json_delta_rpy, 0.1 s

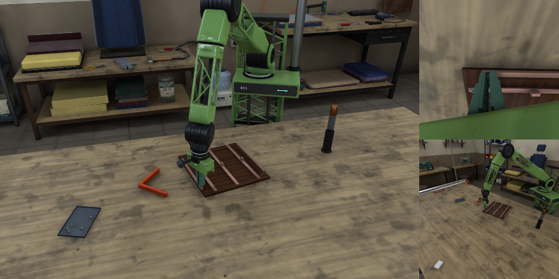R 857 -151 18, 1 -1 -100, -63 -78 0, 6. Base. Camera 1938 111 874, -85 -18 -50, -20 98 -1

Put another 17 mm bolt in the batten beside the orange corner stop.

{"arm": {"grip": 0.00}}
